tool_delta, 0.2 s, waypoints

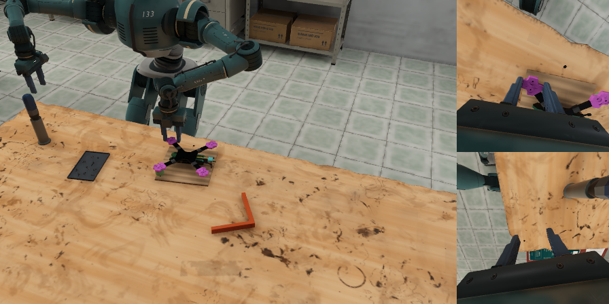R -743 745 1312, 0 100 0, -16 0 -99, 55. L -206 848 1112, -1 100 0, 99 1 -17, 42. Base. Camera 905, 0 63 77, 100 0 0

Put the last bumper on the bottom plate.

R500500500500500500500 L499501501500500500510 B500500500
